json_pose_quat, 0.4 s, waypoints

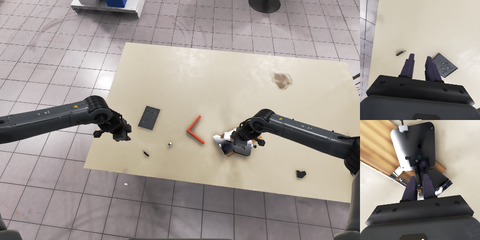R 408 -309 68, 0 -1 -100, -96 28 0, 19. L 419 272 149, 0 0 -100, 98 17 0, 30. Base. Head 0 69. Camera 216 0 894, 36 0 -93, 0 -100 0
{"right": {"position": [0.408, -0.309, 0.068], "rotation": [0.003, 0.599, -0.801, 0.001], "gripper": 0.019}, "left": {"position": [0.419, 0.272, 0.149], "rotation": [0.002, 0.642, 0.766, -0.001], "gripper": 0.030}, "base": [0.000, 0.000, 0.000], "head": [0.001, 1.201]}

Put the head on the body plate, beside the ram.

{"right": {"position": [0.410, -0.308, 0.081], "rotation": [0.005, 0.597, -0.803, 0.002], "gripper": 0.045}, "left": {"rotation": [0.002, 0.643, 0.766, -0.001]}, "head": [0.002, 1.201]}
